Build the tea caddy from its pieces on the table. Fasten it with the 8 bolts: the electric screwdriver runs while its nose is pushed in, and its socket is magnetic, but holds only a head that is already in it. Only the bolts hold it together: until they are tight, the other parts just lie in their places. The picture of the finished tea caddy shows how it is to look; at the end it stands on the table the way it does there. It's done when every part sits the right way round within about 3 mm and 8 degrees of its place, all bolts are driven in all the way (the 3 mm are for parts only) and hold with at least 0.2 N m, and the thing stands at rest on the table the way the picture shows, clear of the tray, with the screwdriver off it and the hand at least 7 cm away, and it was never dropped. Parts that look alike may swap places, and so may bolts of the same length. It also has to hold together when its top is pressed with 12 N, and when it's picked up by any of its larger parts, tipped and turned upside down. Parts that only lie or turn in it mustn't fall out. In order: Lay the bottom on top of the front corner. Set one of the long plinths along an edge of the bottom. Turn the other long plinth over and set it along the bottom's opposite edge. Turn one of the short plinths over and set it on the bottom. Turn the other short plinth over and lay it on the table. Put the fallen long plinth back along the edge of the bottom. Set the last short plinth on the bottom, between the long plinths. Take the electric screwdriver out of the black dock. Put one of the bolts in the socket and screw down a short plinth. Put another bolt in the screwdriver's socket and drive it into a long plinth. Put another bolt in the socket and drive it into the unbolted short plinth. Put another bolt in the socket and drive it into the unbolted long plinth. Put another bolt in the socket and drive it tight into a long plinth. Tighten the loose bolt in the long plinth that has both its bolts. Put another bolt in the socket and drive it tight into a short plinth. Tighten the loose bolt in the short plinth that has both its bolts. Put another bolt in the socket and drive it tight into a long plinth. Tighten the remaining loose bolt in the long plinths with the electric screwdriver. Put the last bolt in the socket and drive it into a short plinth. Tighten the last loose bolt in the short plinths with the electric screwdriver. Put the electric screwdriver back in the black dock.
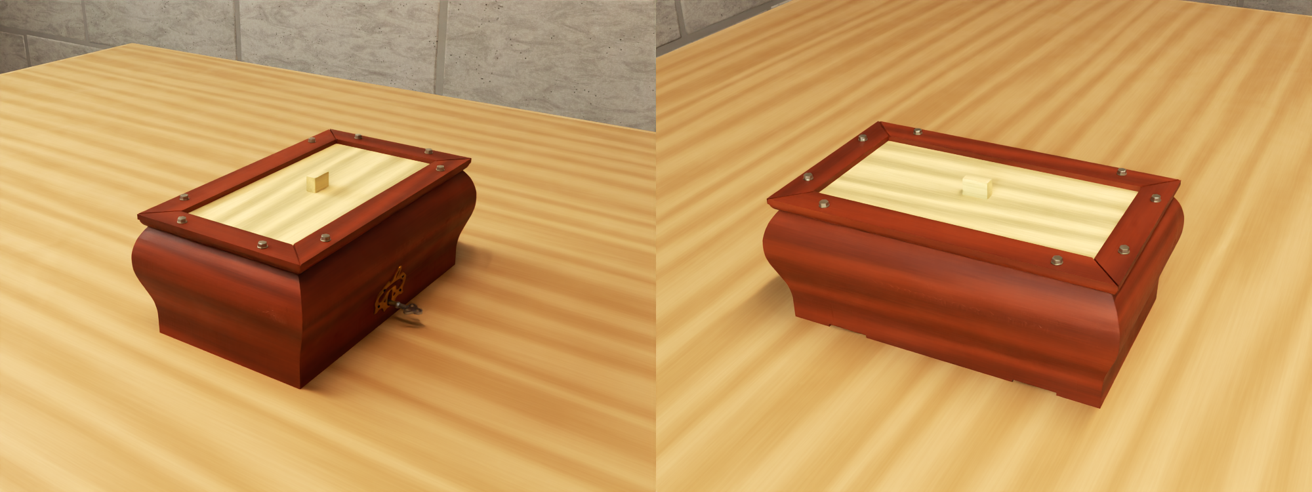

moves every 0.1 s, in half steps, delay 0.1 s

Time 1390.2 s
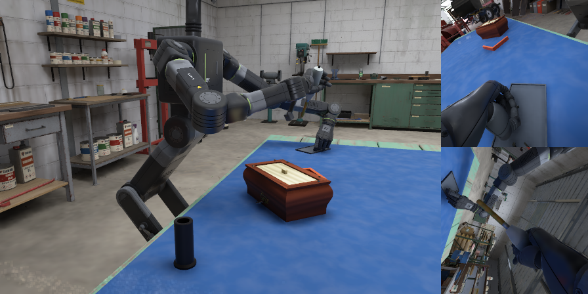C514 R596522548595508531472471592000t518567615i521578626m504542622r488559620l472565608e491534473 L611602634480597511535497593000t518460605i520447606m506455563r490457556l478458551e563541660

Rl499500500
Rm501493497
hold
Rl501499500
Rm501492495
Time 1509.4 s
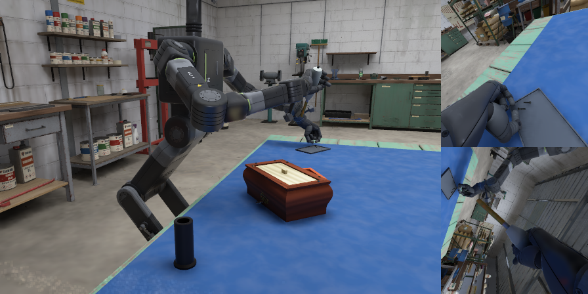C514 R596522549595505530473470591000t518566615i520578626m504542622r488559620l471565609e490533472 L617597651509597480415497448002t518466606i518440608m507457574r490459566l479461560e532539703

L503504492499500498500
L500506496
L499508498
L498510501
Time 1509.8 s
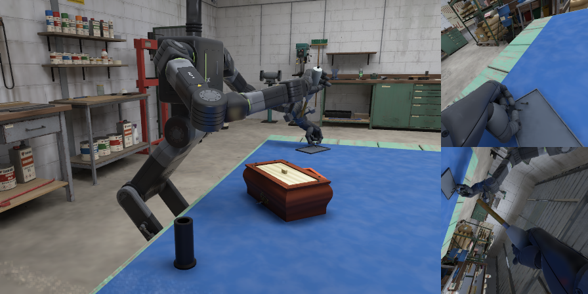C514 R596522549595505530473470591000t518566615i520578626m504542622r488559620l471565609e490533472 L618599650510597479415498448002t518466606i518440608m507457574r490459566l479461560e532540701

L498510501
L497510499
L497506499
L497504499
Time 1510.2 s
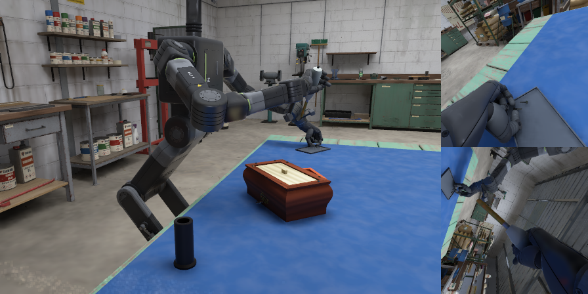C514 R596522549595505530473470591000t518566615i520578626m504542622r488559620l471565609e490533472 L618601651510597479415498448002t518466606i518441607m507457574r490459566l479461560e532541701

L497496499
Li499499501
hold
hold
hold
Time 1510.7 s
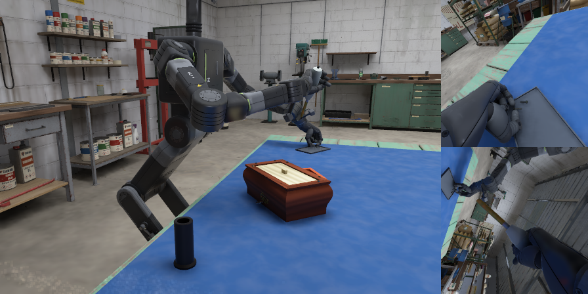C514 R596522549595505530473470591000t518566615i520578626m504542622r488559620l471565609e490533472 L618600651510597479415498448003t518466606i518440608m507457574r490459566l479461560e532541701

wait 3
L498498501
hold
L497498499500498500500i500499501
L497498497
L494498496
L492498495
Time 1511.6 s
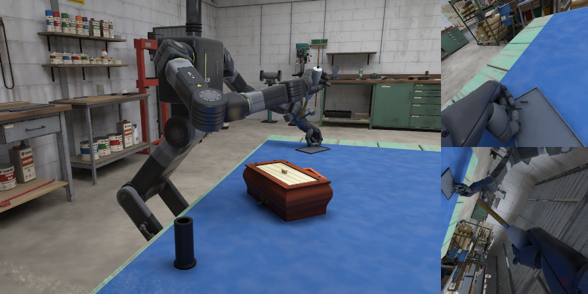C514 R596522549595505530473470591000t518566615i520578626m504542622r488559620l471565609e490533472 L618600650510597479415498447003t518466606i518440608m507457574r490459566l479461560e531541701

L490498495
L490498495
L490498495
L489498494i500500499
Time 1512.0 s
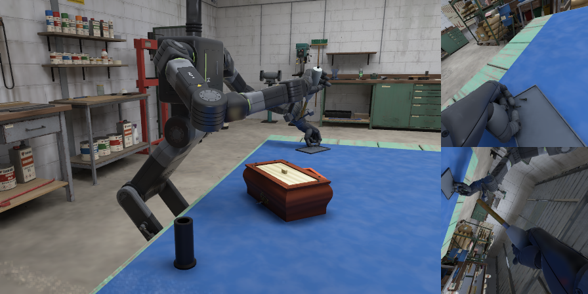C514 R596522549595505530473470591000t518566615i520578626m504542622r488559620l471565609e490533472 L616600650510597479415498447003t518466606i518439609m507457574r490459566l479461560e531542701

L489498494
L491498493
L493498494
L493498494
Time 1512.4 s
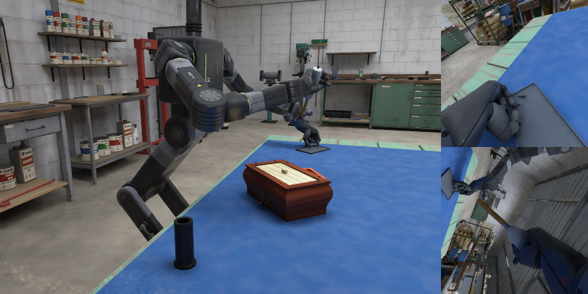C514 R596522549595505530473470591000t518566615i520578626m504542622r488559620l471565609e490533472 L614601648510597479415498447003t518466606i518439608m507457574r490459566l479461560e530542701

L493498492i500501500
L493498494
hold
hold
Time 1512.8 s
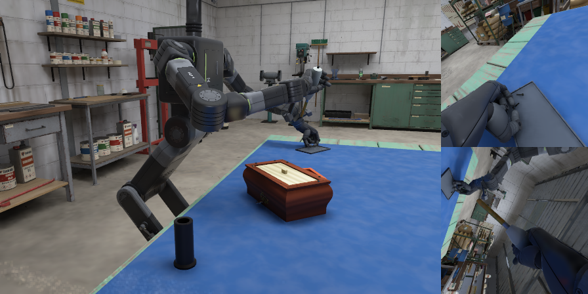C514 R596522549595505530473470591000t518566615i520578626m504542622r488559620l471565609e490533472 L614601647510597479415498447003t518466606i518440608m507457574r490459566l479461560e530542701

hold
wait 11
L497492499
L499488498t500502500i500498500
L499480498500506500500
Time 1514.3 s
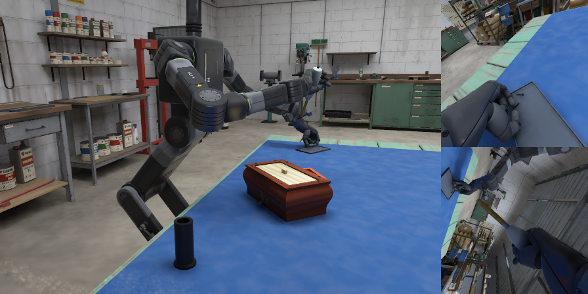C514 R596522549595505530473470591000t518566615i520578626m504542622r488559620l471565609e490533472 L614600647510597479415498447003t518466606i518440608m507457574r490459566l479461560e530542701

L502476499500516500500
L504478500502532499500
L506484500501550497500
L508486499501562497500
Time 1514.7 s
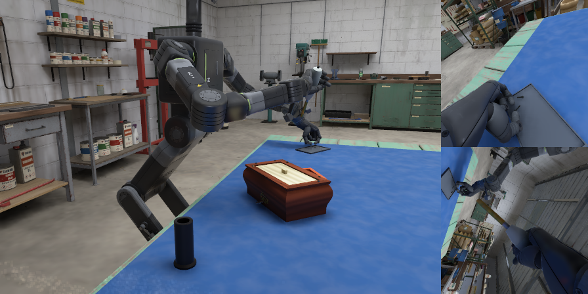C514 R596522549595505530473470591000t518566615i520578626m504542622r488559620l471565609e490533472 L614597647507597479408498461005t518468606i518438608m507457574r490459566l479461560e531536705

L506484500499564498500
L506484500499564498500
L506488500499564498500
L508490499499560498500e527460503
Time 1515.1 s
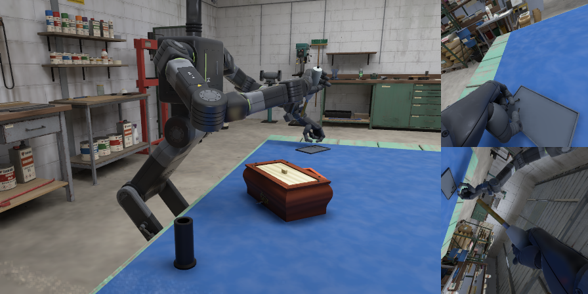C514 R596522549595505530473470591000t518566615i520578626m504542622r488559620l471565609e490533472 L615594647498598478400499505005t518468606i518438608m507457574r490459566l479461560e534525709

L508490499500558500500
L508490499500556500500
L507490497500560500500
L507492497500562500500
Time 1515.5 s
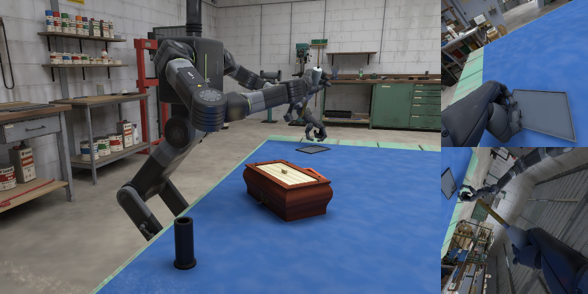C514 R596522549595505530473470591000t518566615i520578626m504542622r488559620l471565609e490533472 L616593647489598481410499544005t518468606i518438608m507457574r490459566l479461560e539523707

L507494495500566500500
L506496493500566500500
L504498494500566500500
L505498496500566500500
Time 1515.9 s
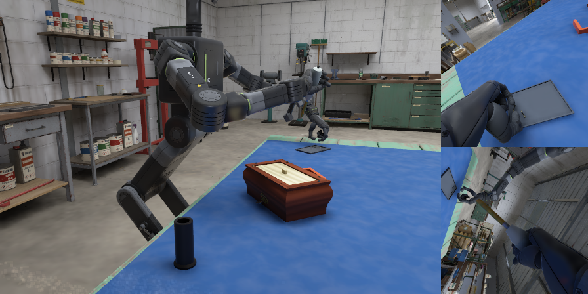C514 R596522549595505530473470591000t518566615i520578626m504542622r488559620l471565609e490533472 L617593647481597488439498579005t518468606i518438608m507457574r490459566l479461560e546531698

L503500497500566500500
L503502497503566501500
L505504496504566500500
L505502496502562499500
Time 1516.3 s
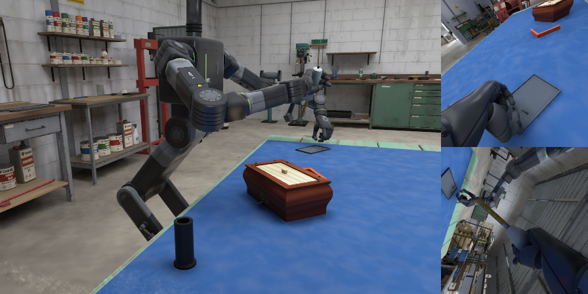C514 R596522549595505530473470591000t518566615i520578626m504542622r488559620l471565609e490533472 L618594648477597497481498598005t518468606i518438608m507457574r490459566l479461560e558533682

L502502495502550499500
L500500496502536499500
hold
L498496501502506499500
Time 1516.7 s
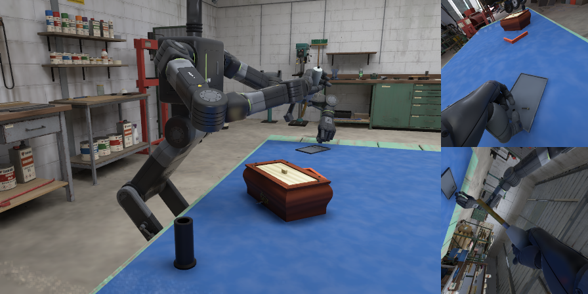C514 R596522548595505530473470591000t518566615i520578626m504542622r488559620l471565609e490533472 L619594648478597505513498599005t518468606i518438608m507457574r490459566l479461560e566530670

hold
L498496501500500500500
L497498499
hold
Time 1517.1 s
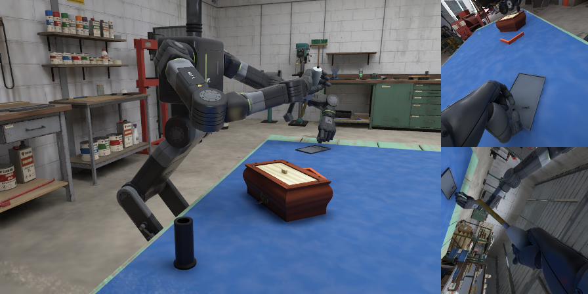C514 R596522549595505530473470591000t518566615i520578626m504542622r488559620l471565609e490533472 L619594648478597506513497599005t518468606i518438608m507457574r490459566l479461560e566530670

hold
hold
hold
hold
hold
hold
hold
hold
hold
L497496499
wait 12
L496498500
L491500499
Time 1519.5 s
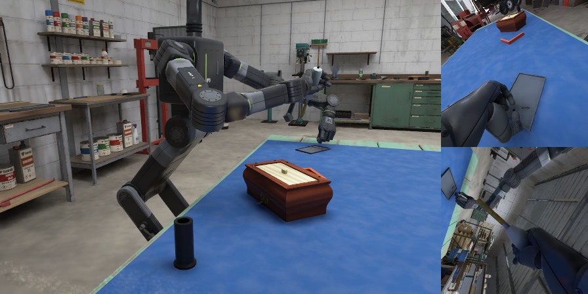C514 R596522549595505530473470591000t518566615i520578626m504542622r488559620l471565609e490533472 L619594648478597506513497599005t518468606i518438608m507457574r490459566l479461560e566530670

L489502500500498500500
L489504500
L489504500500498500500
L487504501
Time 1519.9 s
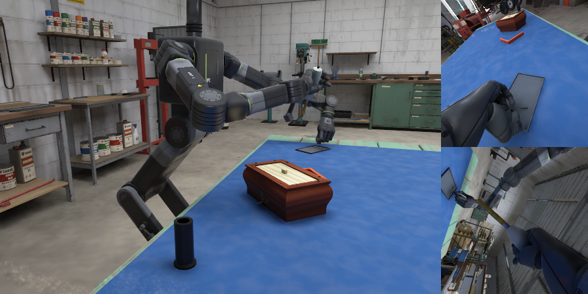C514 R596522549595505530473470591000t518566615i520578626m504542622r488559620l471565609e490533472 L617596648478597505513497599005t518468606i518438608m507457574r490459566l479461560e564532672

L485504501500498500500
L485504501
L487504501500498500500
L487504501
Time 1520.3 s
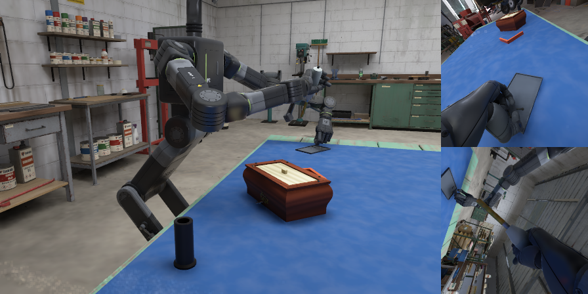C514 R596522549595505530473470591000t518566615i520578626m504542622r488559620l471565609e490533472 L615597648477597505512497599005t518468606i518438608m507457574r490459566l479461560e562533676

Rt501519487 L489502500
L489502500500498500500
L491504499
L492506501
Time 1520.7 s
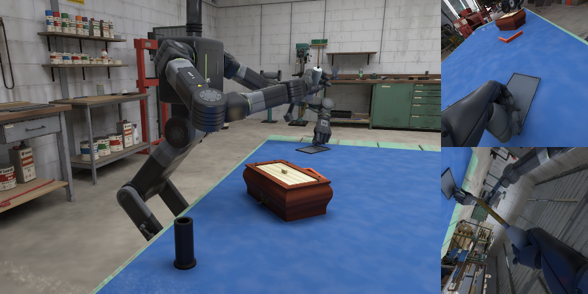C514 R596522549595505530473470591000t517567615i520578626m504542622r488559620l471565609e490533472 L613598648477597505510497599005t518468606i518438608m507457574r490459566l479461560e560534678

L494506500
L496508500
L497508499
L497508499
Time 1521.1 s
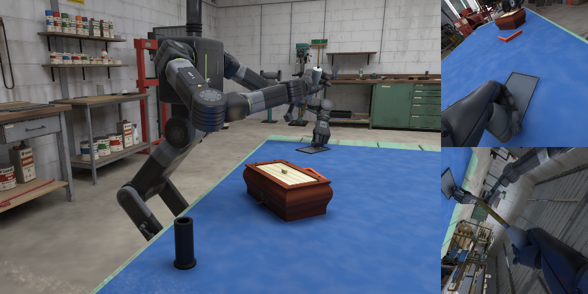C514 R596522549595505530473470591000t517567615i520578626m504542622r488559620l471565609e490533472 L613600649477597505510497599005t518468606i518438608m507457574r490459566l479461560e560535677

L499508498
L499508498
L497496499i499499501
hold
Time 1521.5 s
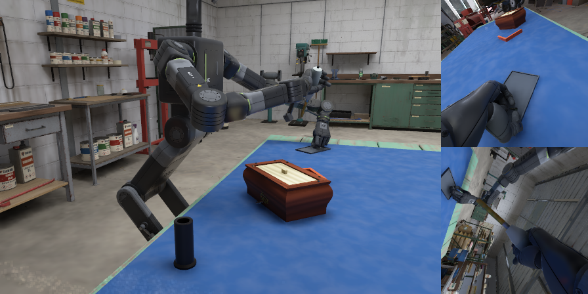C514 R596522548595505530473470591000t517567615i520578626m504542622r488559620l471565609e490533472 L613601648477597505510498599005t518468606i519439607m507457574r490459566l479461560e560535676

hold
hold
hold
hold
L498498501
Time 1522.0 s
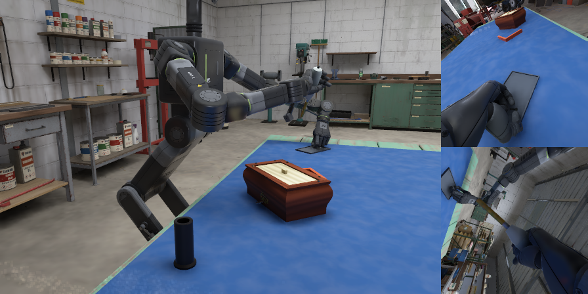C514 R596522549595505530473470591000t517567615i520578626m504542622r488559620l471565609e490533472 L613601648477597505510497599006t518468606i518438608m507457574r490459566l479461560e560535677

Li500499501
hold
Lt500497500i500503500
Lt500498499i500502499r500500499l500500499
Lt500495498i501504498m500500498r500500497l501499498
L497500499t500495498i501505498m500500497l501499497
L497500499m500500497r500500497
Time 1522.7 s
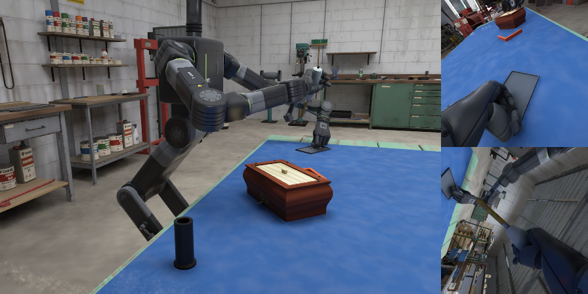C514 R596522549595505530473470591000t517567615i520578626m504542622r488559620l471565609e490533472 L613601649477597505510497599001t518464605i519441606m507457573r490459564l479461558e560535676

L497500499t500497499m500500497r499500497l500500498
L497502499t500497500i500502500m500500497l500500498
Rl499499500 Li500502500m500500497r500500497l500500498
L498502501t500498500i500502500m500500497l500499498
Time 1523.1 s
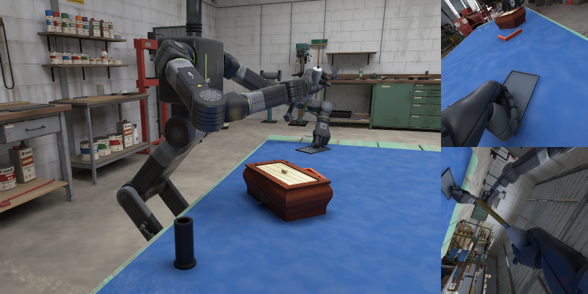C514 R596522549595505530473470591000t517567615i520578626m504542622r488559620l471565609e490533472 L613602648477597505510497599000t518460604i519445605m507457568r490459561l479460555e560535676

Lt500498499i500502500m500500497r500499497l500499498
Rl501501500 Lt500498500m500500497l500499498
Li500502500m500499498r500499498l500499498
Lt500498499m500499498r500499498l500499498
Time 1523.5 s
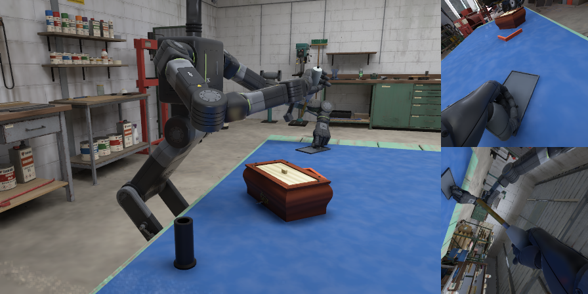C514 R596522548595505530473470591000t517567615i520578626m504542622r488559620l471565609e490533472 L613602648477597505510498599000t518460604i519446605m507457565r490459558l478459553e560535676

Rl500499500 Lt500497499i500503500
Lm500499499r499499499
hold
hold
